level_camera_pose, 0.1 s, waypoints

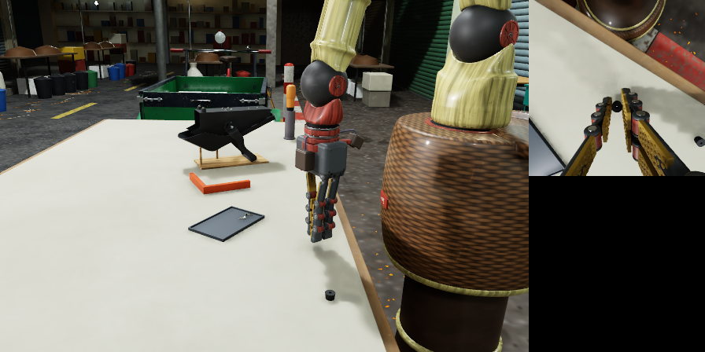R 107 360 768, 1 100 1, 53 0 -85, 14. Base. Camera 400, 0 31 95, 100 -1 0
R527590442501600501553500415014 B500500500

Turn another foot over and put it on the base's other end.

R516585463517598511554500416008
